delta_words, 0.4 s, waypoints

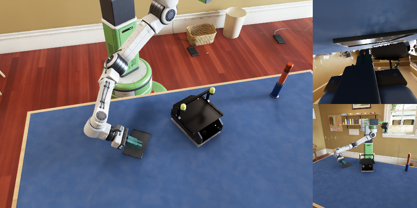R -84 1020 637, 87 49 -10, 10 2 99, 5. Base. Camera 1819, 0 75 66, 100 0 0

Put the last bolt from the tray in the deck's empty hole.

R right 84 up 54 away 14 tipnear 13 ccw 15 tipleft 19 close 5 B500500500
